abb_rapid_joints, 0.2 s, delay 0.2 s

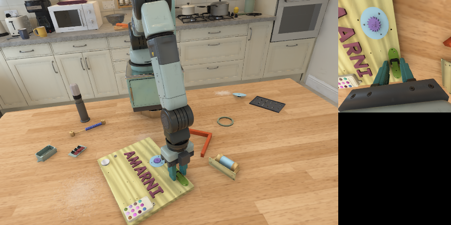R joints -5 58 4 102 -15 20 -4, 475 26 26, 1 -3 -100, -42 91 -3, 31. Camera 945 -31 575, -84 8 -54, 13 99 -7
MoveAbsJ [-4.7,58.3,3.9,101.8,-15.2,20.3,-4.1], vmax, fine, tool0;
g_MoveTo 31.2;

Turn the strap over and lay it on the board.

MoveAbsJ [-5.3,55.9,4.9,103.4,-15.3,21.6,-4.7], vmax, fine, tool0;
g_MoveTo 31.6;
